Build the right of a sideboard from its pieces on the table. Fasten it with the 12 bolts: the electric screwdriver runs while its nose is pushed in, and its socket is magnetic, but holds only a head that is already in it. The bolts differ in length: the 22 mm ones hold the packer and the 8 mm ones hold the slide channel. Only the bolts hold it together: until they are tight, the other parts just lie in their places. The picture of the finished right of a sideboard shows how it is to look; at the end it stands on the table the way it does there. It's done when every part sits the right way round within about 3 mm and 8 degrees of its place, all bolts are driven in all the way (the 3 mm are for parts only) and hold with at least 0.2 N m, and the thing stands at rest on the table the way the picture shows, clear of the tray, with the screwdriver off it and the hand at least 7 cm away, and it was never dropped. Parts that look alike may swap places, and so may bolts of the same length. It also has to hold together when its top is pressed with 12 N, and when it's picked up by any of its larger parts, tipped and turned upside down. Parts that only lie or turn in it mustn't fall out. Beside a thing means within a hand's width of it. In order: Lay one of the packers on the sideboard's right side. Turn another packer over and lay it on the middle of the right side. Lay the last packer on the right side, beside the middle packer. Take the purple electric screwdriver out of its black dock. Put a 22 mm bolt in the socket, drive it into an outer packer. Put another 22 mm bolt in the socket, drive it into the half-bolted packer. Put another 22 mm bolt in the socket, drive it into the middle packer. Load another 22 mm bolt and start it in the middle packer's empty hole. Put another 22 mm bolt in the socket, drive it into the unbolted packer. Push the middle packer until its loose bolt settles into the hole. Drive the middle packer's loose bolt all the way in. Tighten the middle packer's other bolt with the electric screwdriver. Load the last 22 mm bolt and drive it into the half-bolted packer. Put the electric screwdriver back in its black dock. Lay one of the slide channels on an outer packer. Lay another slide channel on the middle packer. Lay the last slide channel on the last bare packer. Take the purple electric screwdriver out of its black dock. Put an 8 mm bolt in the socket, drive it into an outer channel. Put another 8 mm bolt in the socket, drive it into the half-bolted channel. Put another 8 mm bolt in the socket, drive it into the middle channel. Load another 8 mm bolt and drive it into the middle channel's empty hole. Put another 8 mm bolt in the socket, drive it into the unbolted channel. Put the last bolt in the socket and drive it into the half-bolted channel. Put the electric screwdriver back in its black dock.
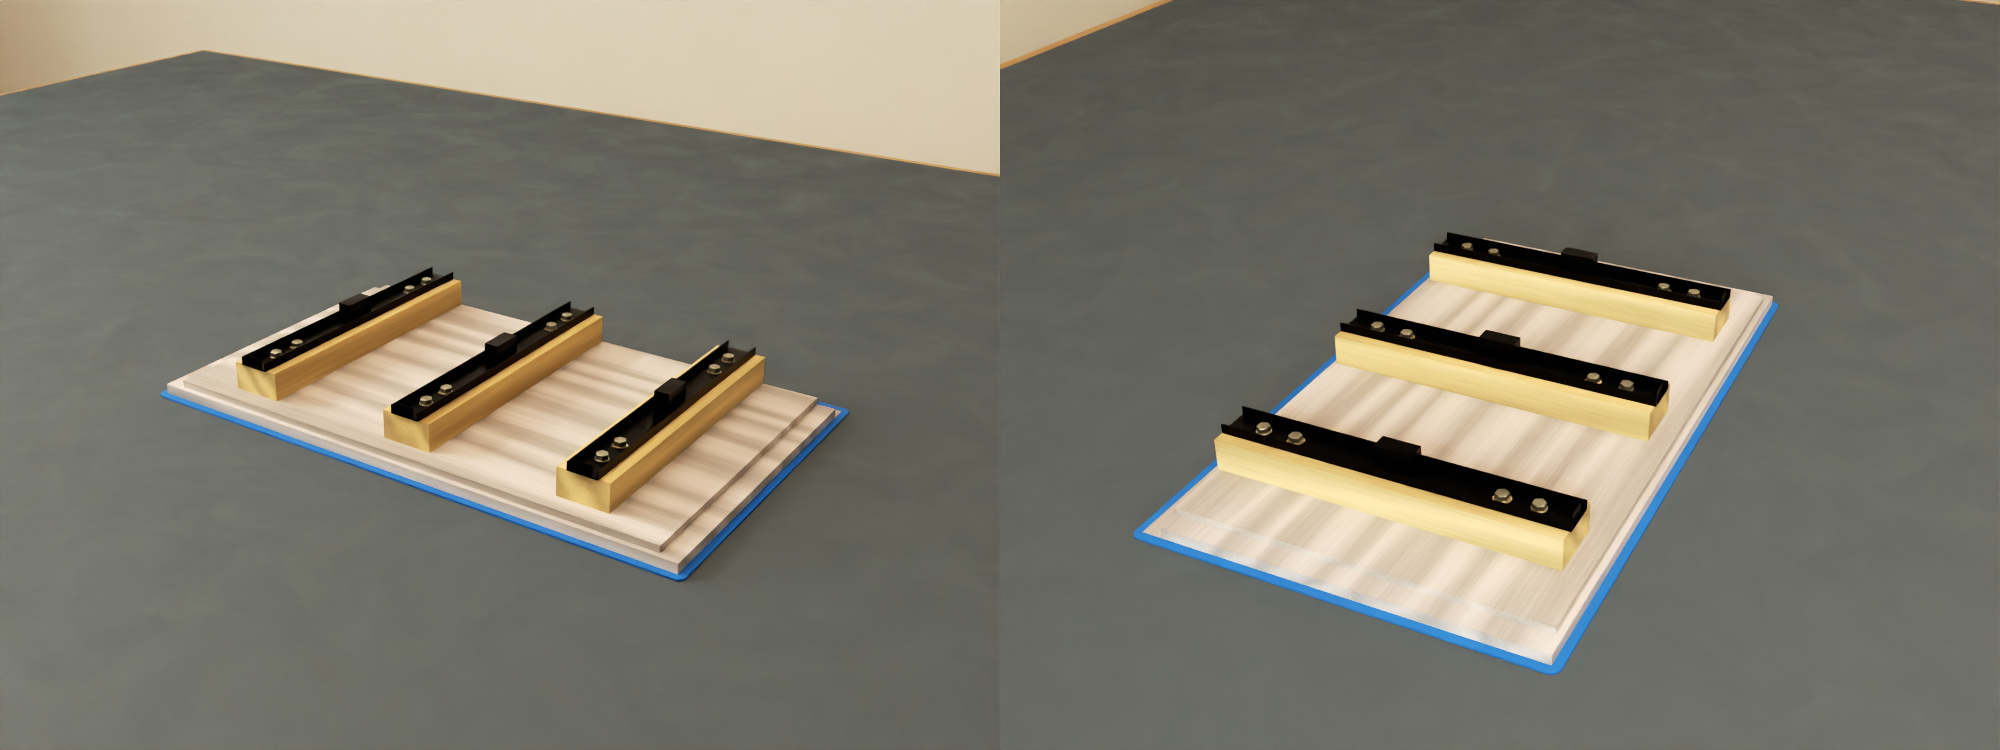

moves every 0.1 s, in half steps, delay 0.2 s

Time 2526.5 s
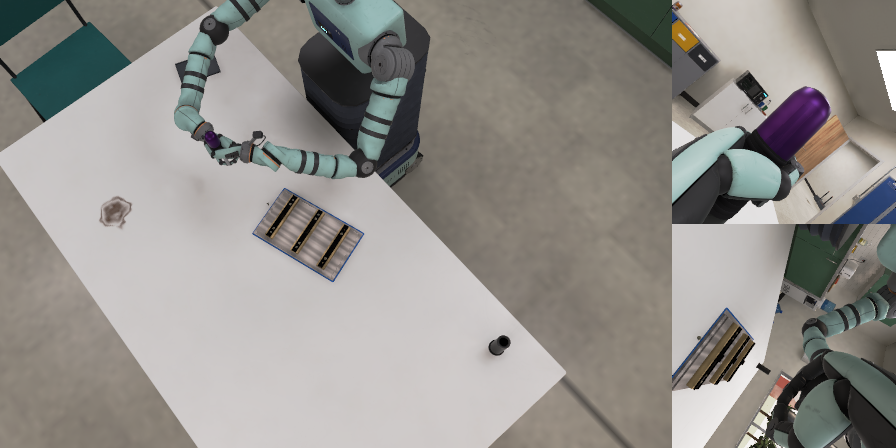C570 R392933458519532407598500521000t515534590i516545592m506536558e382897560 L383891462434483573574500567000t530447587i516472565m505474563e497929458

L502496503
hold
hold
hold
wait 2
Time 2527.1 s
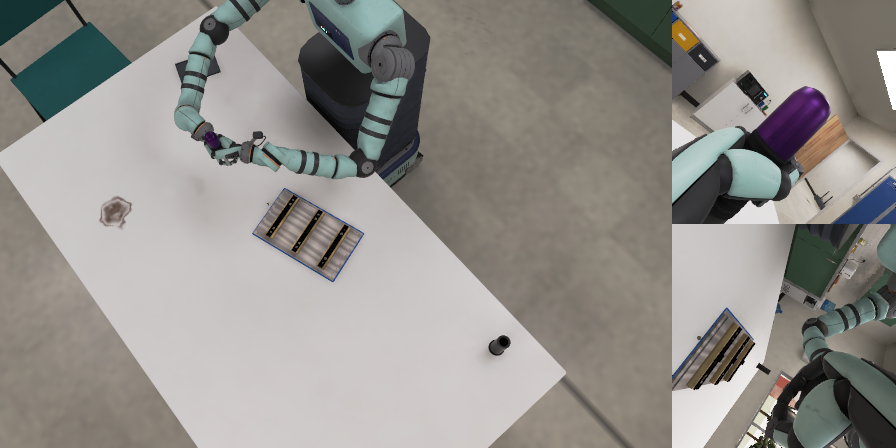C570 R392933458519532407598500521000t515533590i516545592m506536558e383897560 L383891462434483573574500567000t530447587i516472565m504474563e497929458

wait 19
Ri500498499
hold
hold
hold
hold
Lm499487483
hold
hold
Li500491476
hold
Lm500487484
hold
Lm501487484
hold
hold
Li501492476
hold
hold
hold
hold
hold
hold
hold
Rt500501500i500499500
Rt500499500i500501500
hold
R502498503t500498500i500502500
Rt500497500i500503500
R505496504t500496500i499505500
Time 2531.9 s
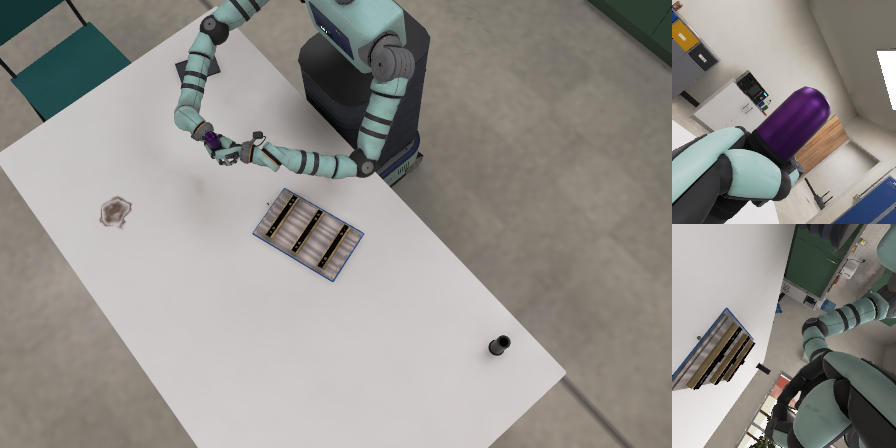C570 R392933458519532407598500521000t515533591i516545592m506536558e383897559 L383891462434483573574500567000t530447587i516472565m505474563e497929458

Rm500500502 Li501492476
Rm500500503
Rm500500502
R502496503m499500502
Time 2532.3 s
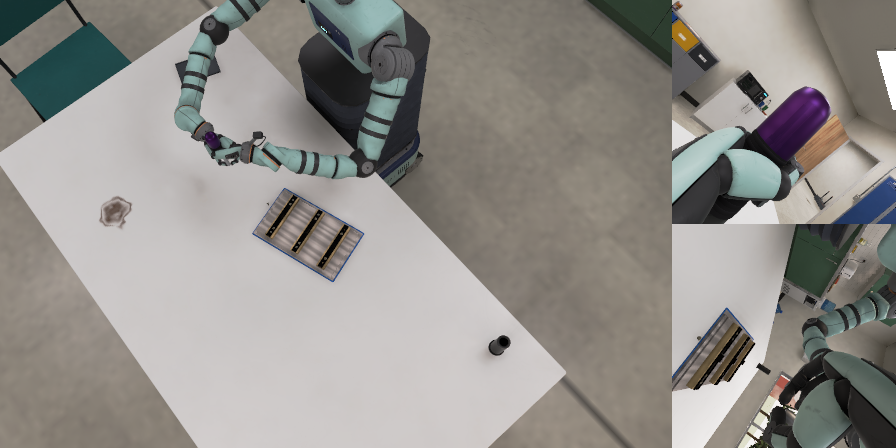C570 R393933458519532407598500521001t515529591i515550592m506536559e382897560 L383891462434483573574500567000t530447587i516472565m505474563e497929458

L502492503
L502488503
L502484503
L501482502
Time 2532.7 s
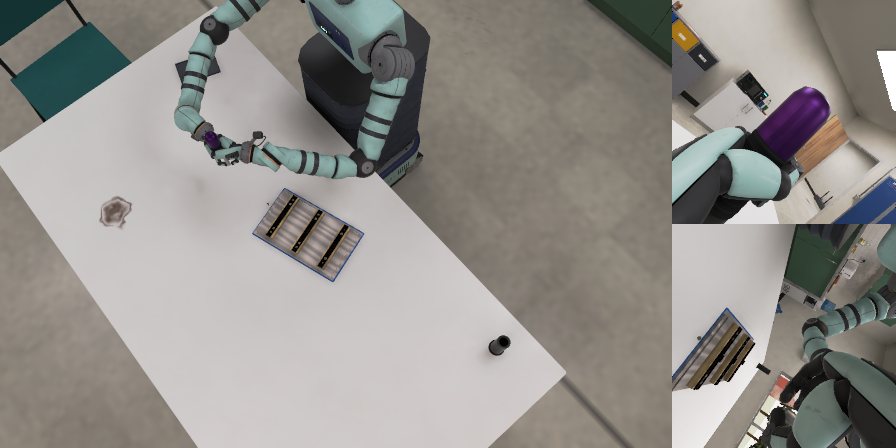C570 R392933458519532407598500521002t515528591i515551592m505536562e383897560 L383891462434483573574500567000t530447587i516472565m505474563e497928458

L501480502
L501482502
L501486502
hold
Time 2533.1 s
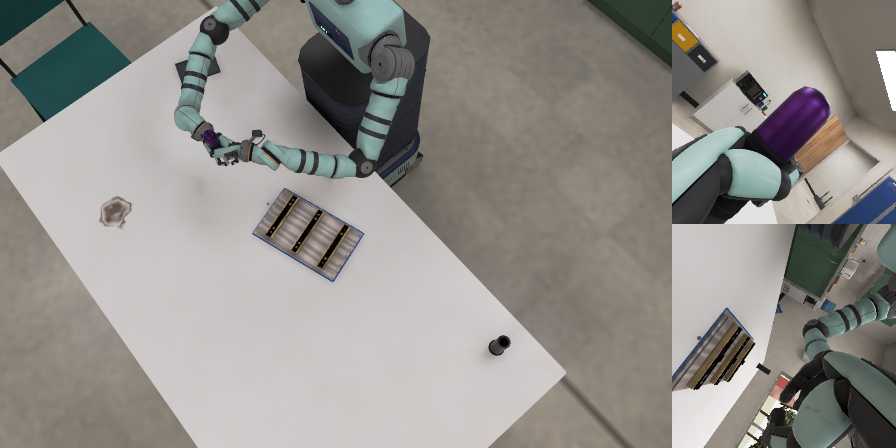C570 R392933458519532407598500521002t515528591i515551592m505536562e383897560 L383888462434483573574500567000t530447587i516472565m505474563e496927457

hold
hold
hold
hold
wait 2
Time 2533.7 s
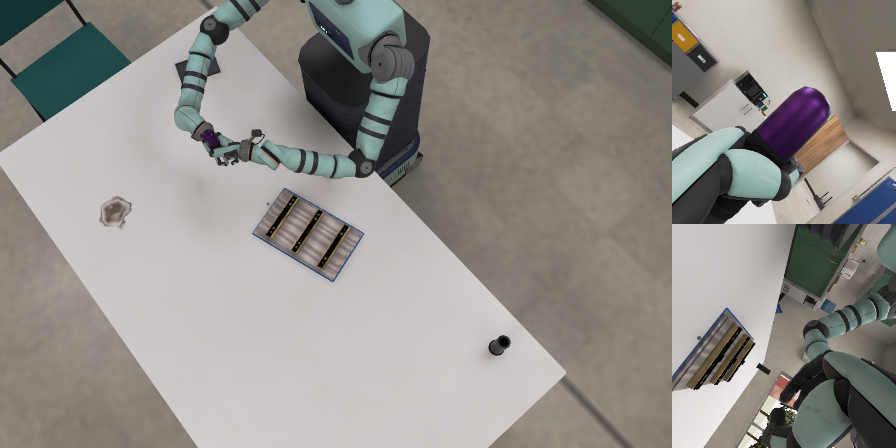C570 R392933458519532407598500521002t515528591i515551592m505536562e383897560 L383887462434483573574500567000t530447587i516472565m505474563e496927457

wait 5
Lm500487483
hold
hold
hold
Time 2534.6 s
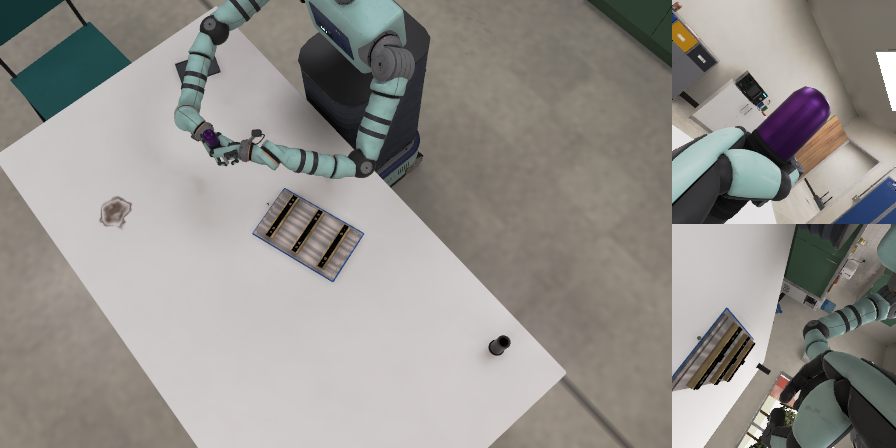C570 R392933458519532407598500521002t515528591i515551592m505536562e383897560 L383887462434483573574500567000t530447587i516472565m505474563e496927457

hold
hold
hold
hold
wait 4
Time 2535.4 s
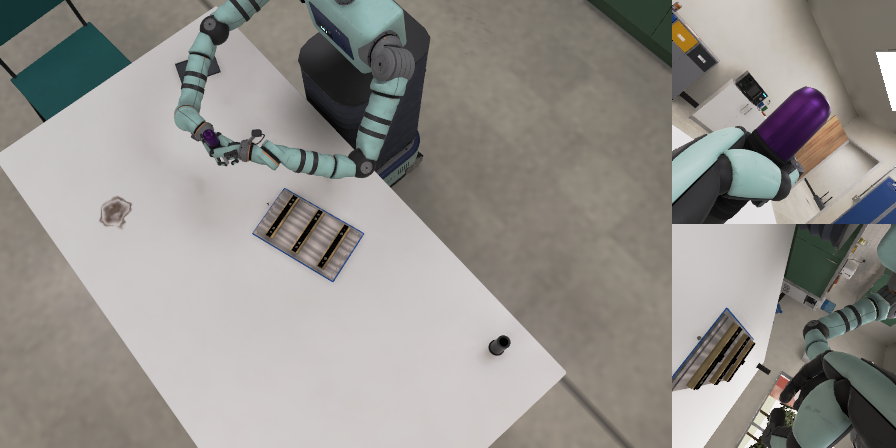C570 R392933458519532407598500521002t515528591i515551592m505536562e383897560 L383887462434483573574500567000t530447587i516472565m505474563e496927457

hold
hold
hold
hold
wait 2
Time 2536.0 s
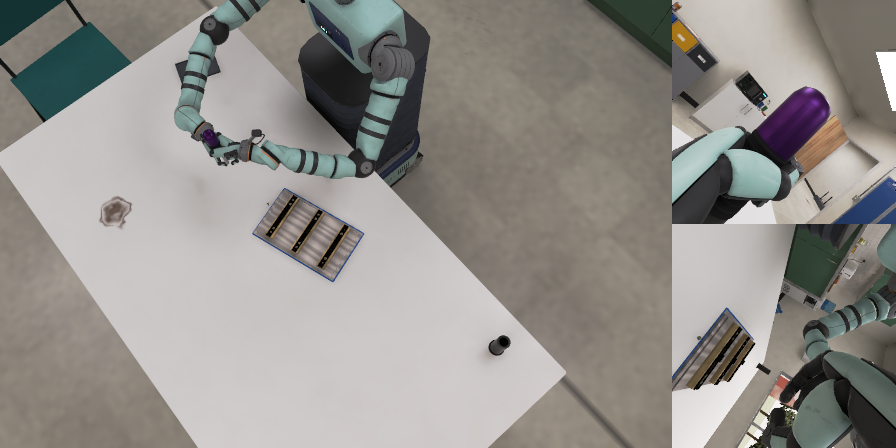C570 R392933458519532407598500521002t515528591i515551592m505536562e383897560 L383887462434483573574500567000t530447587i516472565m505474563e496927457

hold
hold
hold
hold
Lm500486484
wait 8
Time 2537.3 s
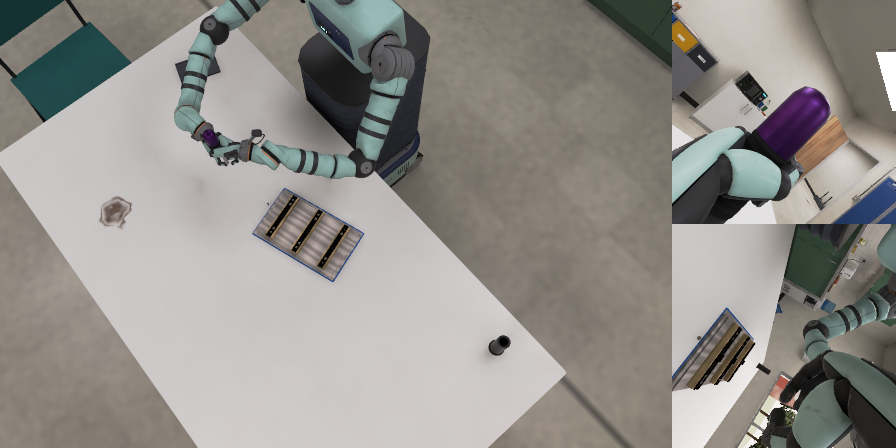C570 R392933458519532407598500521002t515528591i515551592m505536562e383897560 L383887462434483573574500567000t530447587i516472565m505474563e496927457

hold
hold
hold
hold
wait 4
